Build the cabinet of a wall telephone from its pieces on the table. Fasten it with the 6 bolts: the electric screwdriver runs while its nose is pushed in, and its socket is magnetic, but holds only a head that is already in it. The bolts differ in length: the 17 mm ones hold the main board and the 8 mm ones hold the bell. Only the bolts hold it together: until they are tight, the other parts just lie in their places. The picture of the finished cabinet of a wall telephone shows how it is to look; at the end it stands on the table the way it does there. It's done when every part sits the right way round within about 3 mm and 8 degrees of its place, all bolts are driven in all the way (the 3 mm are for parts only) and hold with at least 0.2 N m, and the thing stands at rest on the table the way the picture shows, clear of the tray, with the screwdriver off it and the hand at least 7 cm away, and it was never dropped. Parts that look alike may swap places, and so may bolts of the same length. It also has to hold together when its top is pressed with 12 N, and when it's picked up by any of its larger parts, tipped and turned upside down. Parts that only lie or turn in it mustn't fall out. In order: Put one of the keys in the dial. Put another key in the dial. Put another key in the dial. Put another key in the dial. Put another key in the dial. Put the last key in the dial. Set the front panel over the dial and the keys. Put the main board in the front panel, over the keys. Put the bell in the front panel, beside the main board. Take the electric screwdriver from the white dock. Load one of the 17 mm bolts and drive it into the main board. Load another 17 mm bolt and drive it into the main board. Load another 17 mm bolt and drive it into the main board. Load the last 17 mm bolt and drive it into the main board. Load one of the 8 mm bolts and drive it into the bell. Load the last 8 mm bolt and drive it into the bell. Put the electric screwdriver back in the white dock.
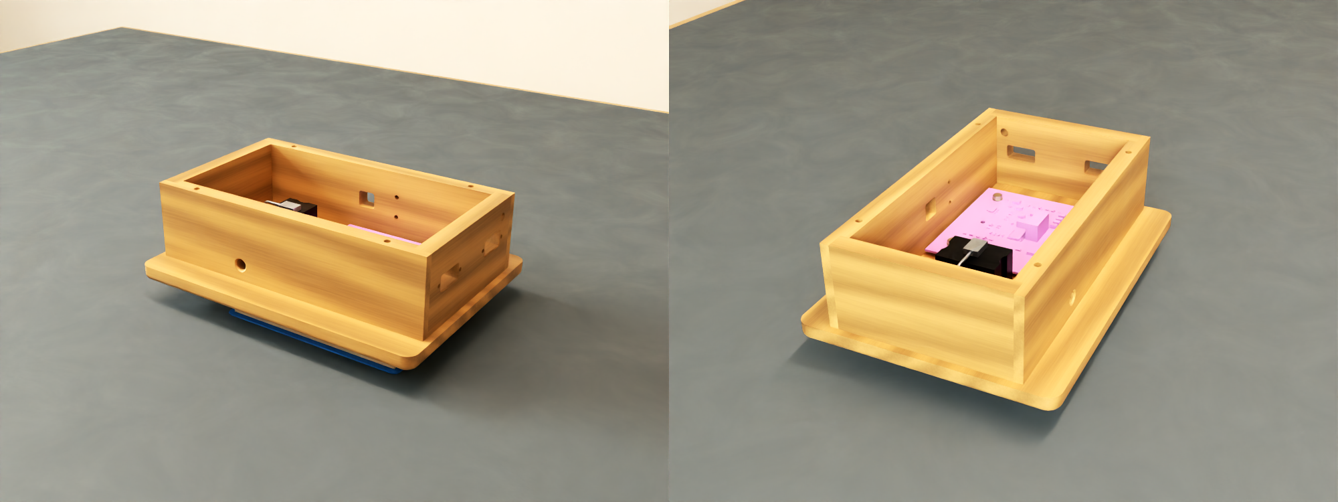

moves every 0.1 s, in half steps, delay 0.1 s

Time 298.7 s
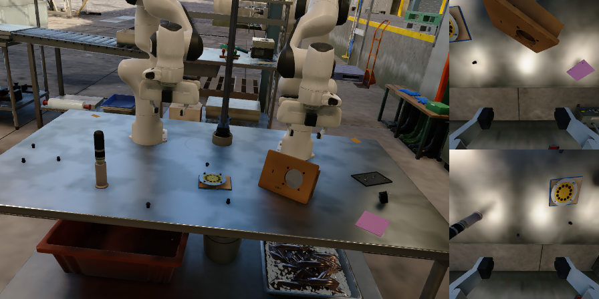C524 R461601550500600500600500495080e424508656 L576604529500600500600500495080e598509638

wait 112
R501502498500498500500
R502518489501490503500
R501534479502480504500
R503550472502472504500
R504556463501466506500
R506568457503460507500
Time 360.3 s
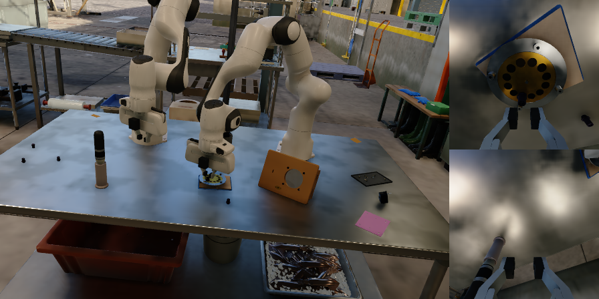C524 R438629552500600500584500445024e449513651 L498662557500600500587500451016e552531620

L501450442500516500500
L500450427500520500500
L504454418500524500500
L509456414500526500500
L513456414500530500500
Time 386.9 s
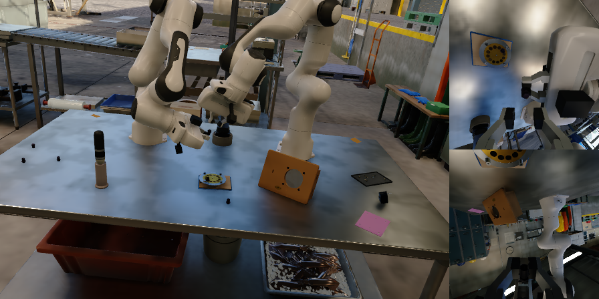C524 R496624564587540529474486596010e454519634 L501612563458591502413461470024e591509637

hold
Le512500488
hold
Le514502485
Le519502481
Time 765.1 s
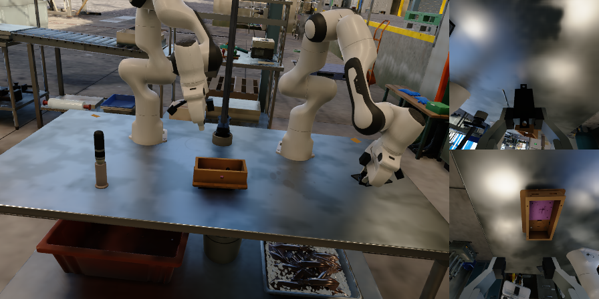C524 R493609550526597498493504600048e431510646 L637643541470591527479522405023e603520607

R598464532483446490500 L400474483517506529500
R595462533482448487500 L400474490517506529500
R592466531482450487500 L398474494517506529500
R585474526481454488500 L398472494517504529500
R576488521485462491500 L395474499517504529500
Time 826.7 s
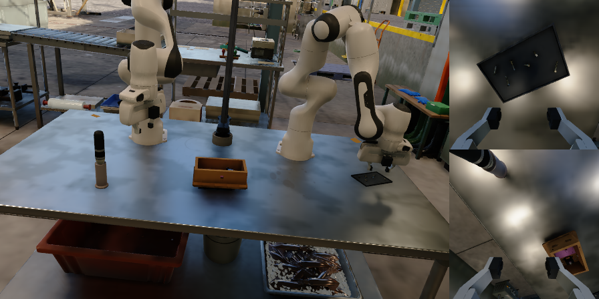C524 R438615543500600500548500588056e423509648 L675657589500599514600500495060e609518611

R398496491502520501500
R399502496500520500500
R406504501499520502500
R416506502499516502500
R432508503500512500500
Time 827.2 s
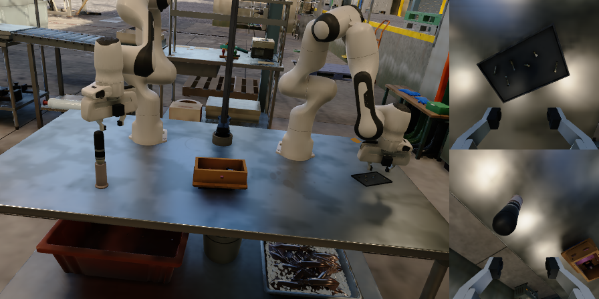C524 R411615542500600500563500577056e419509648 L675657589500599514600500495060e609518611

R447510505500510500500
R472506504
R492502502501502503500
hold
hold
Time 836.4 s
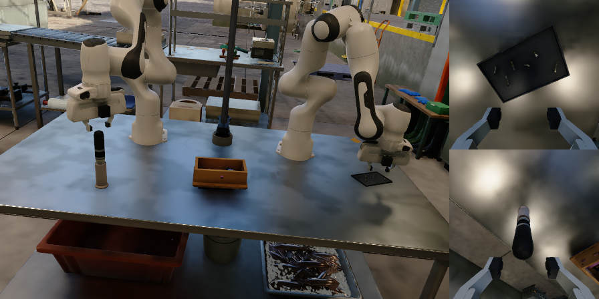C524 R402618542499600501568500574056e417509645 L675657589500599514600500495060e609518611

R498538499
R498536499
R498532499
R499526497
R499520497
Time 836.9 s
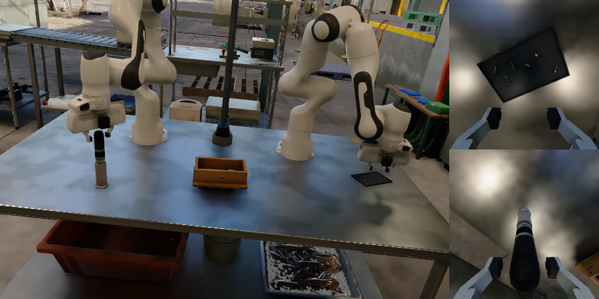C524 R401627542499600501568500573056e417510639 L675657589501599514600500495060e609518611

R500510500
hold
R500500500
R500500500500500500460
R500500500500500500460
R500500500500500500460
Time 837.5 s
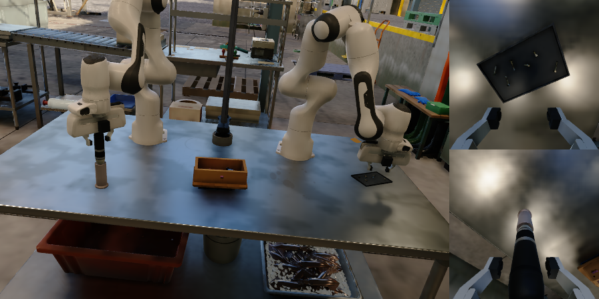C524 R401630542499600501568500573056e417511637 L675657589500599514600500495060e609518611

hold
R500500500500500500460
R500500500500500500490
R500500500500500500490
R500500500500500500490
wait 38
L499500502
R500492500 L495506511496490500500
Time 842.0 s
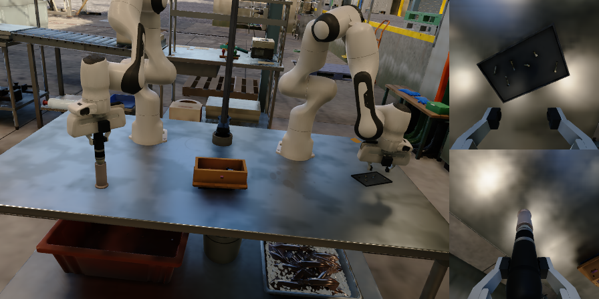C524 R401630542500600501568500573034e417511637 L675657589500599514600500495060e609518611

R500480500 L491514523488478500460
R498462499 L489522533486472501460
R499444497 L488526535484472499460
R501430498 L489530533487472499463
R505422496 L491534530488474500500
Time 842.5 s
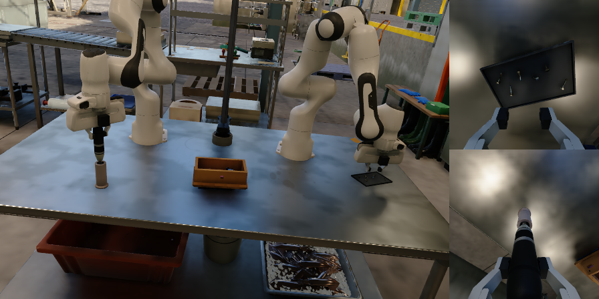C524 R401623542500600501568500573034e417510642 L673662595499600504599500513033e614518613

R514424497 L491534523490482501500
R527430498 L494528513494488501500
R549446497 L499522506
R570460494 L499520502
R583478495 L500512500
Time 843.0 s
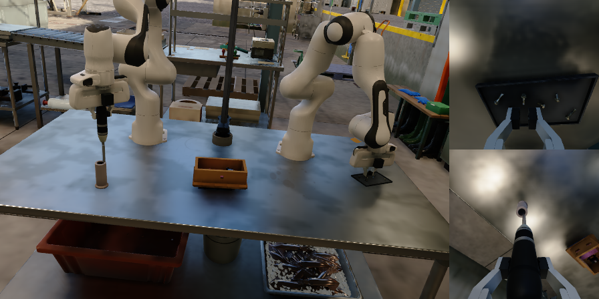C524 R407605541499600500569500573034e418508652 L671669600499600497596502528010e622522609

R594490497
R602496502
R606496507
R606494511
R604492515
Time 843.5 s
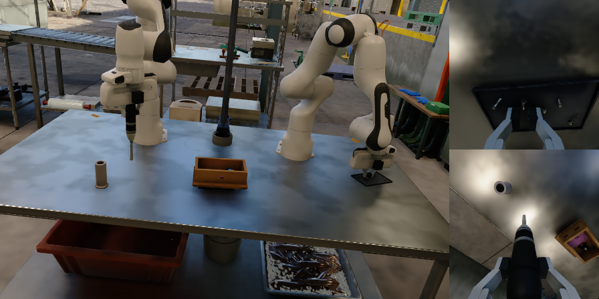C524 R433602541499600501569500573034e421508653 L671671600499600497596502528010e623523608

R602494521
R603496528
R602496532
R600496536
R600496540
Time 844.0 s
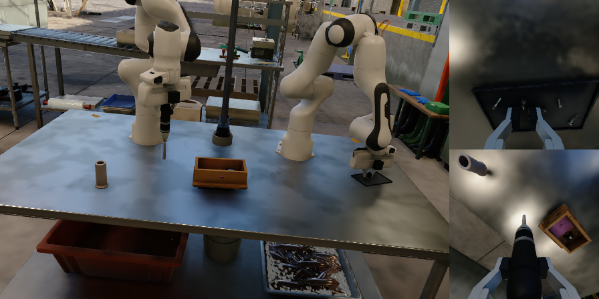C524 R461601548499600500569500573034e425508654 L671671600499600497596502528010e623523608

R599498542
R598498539
R598498535
R593496529
R581496524
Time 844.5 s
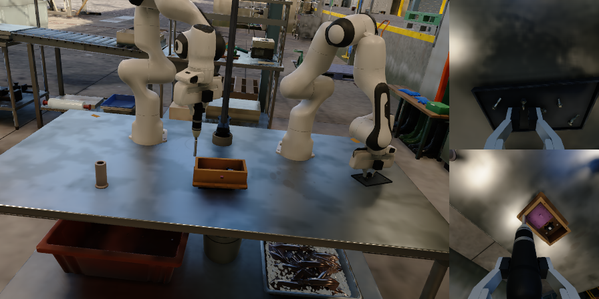C524 R488601558499600500569500573034e428509653 L671671600499600497596502528010e623523608

R567496520499500497500
R552498515
R531498507
R511500502
hold
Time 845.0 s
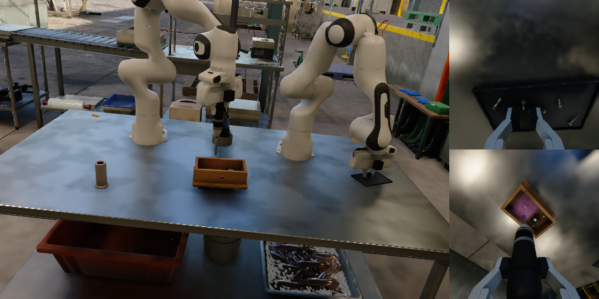C524 R504600563499600500569500573034e432509650 L671671600499600497596502528010e623523608

hold
hold
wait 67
L500502500
L498504499
L497506501
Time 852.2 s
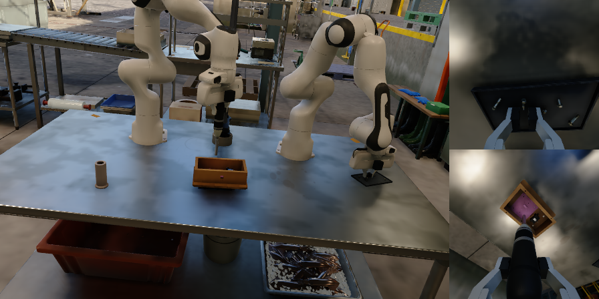C524 R505600563500600500569500573034e432509650 L671671600499600497596502528010e623523607

hold
L498504499
hold
L500502500
L502502501
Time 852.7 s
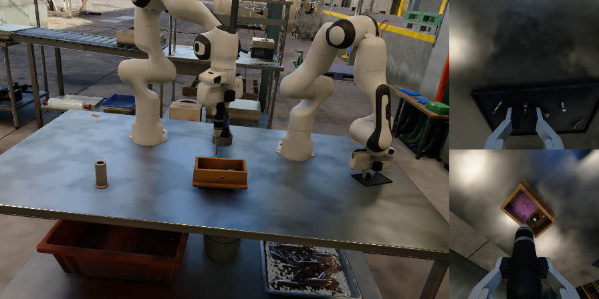C524 R505600563500600500569500573034e432509650 L671672600499600497596502528010e623524606

L500504500
L500504500
L500504500
L500500500
hold
hold
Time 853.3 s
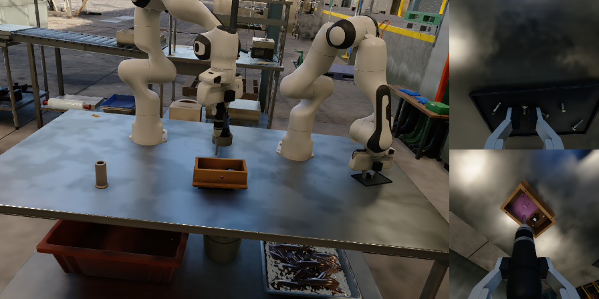C524 R505600563500600500569500573034e432509650 L671672600499600497596502528010e623524606

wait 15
L500500500500500500503
L500500500498500499503
L500500500498500499496
hold
hold
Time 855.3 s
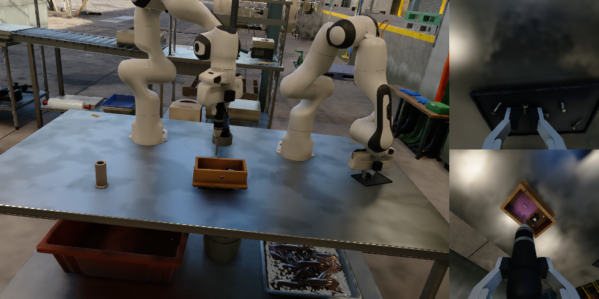C524 R505600563500600500569500573034e432509650 L671672600500600496596501528013e624524606

hold
L500500500500500500495
hold
hold
hold
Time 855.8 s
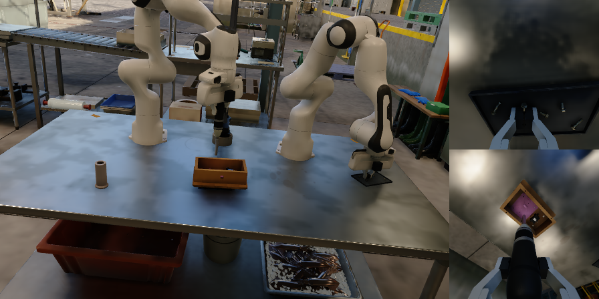C524 R505600563500600500569500573034e432509650 L671672600500600496596502528002e624524606

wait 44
R508498502499502497500 L500496500
R528502508500510493500 L499486502
R549504516498518487500 L498476499501498503500
R565504524497524482500 L491470495502496504500
R578502529498528477500 L485470491501492506500
R591504535500532474500 L476468483504486509500
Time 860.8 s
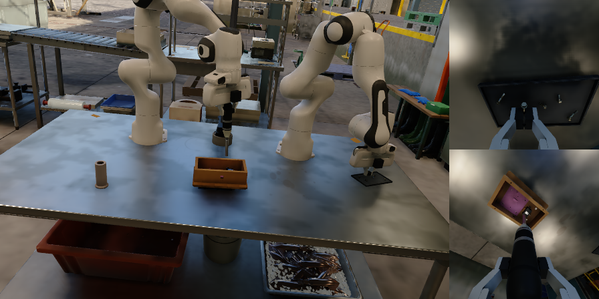C524 R514601566509600499577494563034e433510649 L670668599498600497595503530002e620520611

R599506538502536471500 L464470475507480516500
R603504538503536469500 L451472470509474520500
R605504536503536469500 L437476468511468523500
R605506536506534468500 L427478462515464528500
R603510535508534468500 L419482460519462530500
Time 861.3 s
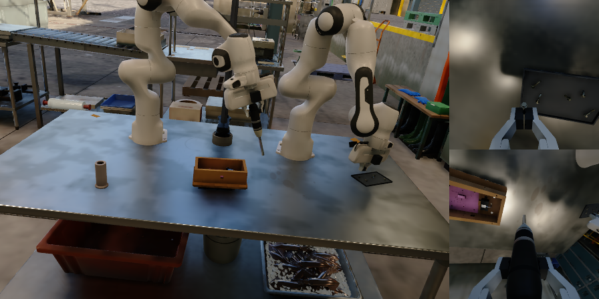C524 R541603575533594493589471535034e438511645 L659660593483599502585514550002e614514622

R601510534508534468500 L416482457520462529500
R597510534510530469500 L411482462522464530500
R590512530510524473500 L405480467524464529500
R578514522507520476500 L404478473525464527500
R561516516506516483500 L404476481527466528500
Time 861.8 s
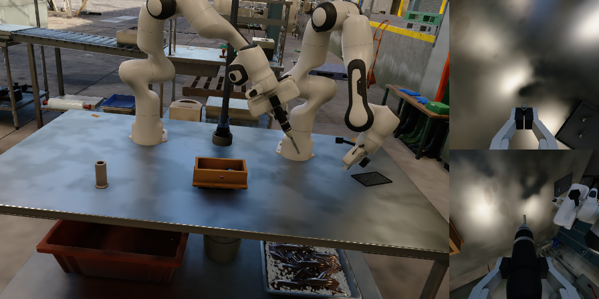C524 R567606584554583488584446505034e449516636 L635656583457589511557518580002e611512625

R544518508503510488500 L407478487528468527500
R529516502 L418482492526472523500
R517512499500502496500 L430486495522476521500
R508504498 L444488496520480517500
L457490497515486514500
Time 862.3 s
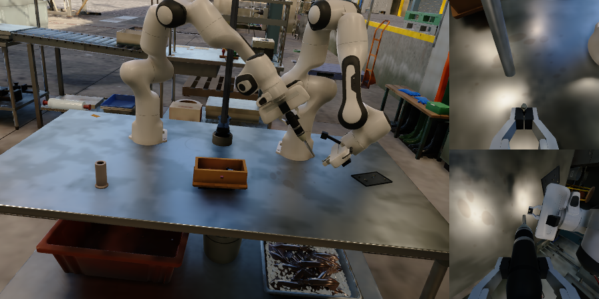C524 R578611586561578486579438496034e457522632 L612650580436575516529505595002e608512626

R500498500 L478494498
L496496500501498503500
hold
L501500498
hold
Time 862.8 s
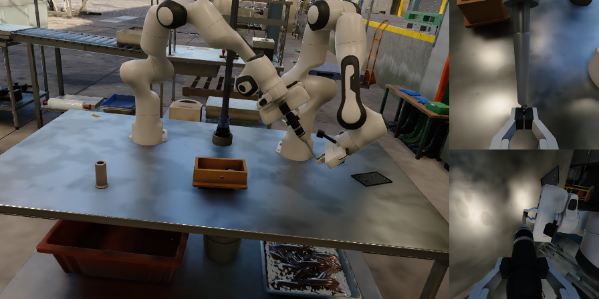C524 R578611586561578486578438496034e457522631 L607649580430570517523500597002e608512626

hold
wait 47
R503502499
R504504500
R504506500
R504504500
